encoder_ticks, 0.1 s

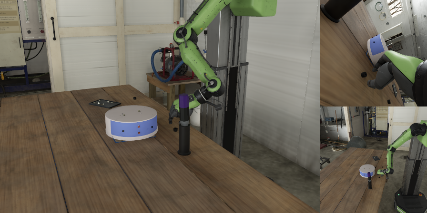R joints -29 37 84 -96 104, 74 -520 39, -50 -3 -86, -26 -95 18, 17, tips 15 25 124, 15 70 126, 6 44 74, -10 40 66. Torso joints 839. Base. Camera 1013 -1339 508, -75 59 -31, 62 79 -1
1720,2472,3006,952,3232,17,15,25,124,15,70,126,6,44,74,-10,40,66,839,0,0,2048

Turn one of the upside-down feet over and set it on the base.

1781,2461,2935,922,3155,17,15,25,124,15,70,126,6,44,74,-10,40,66,838,0,0,2048
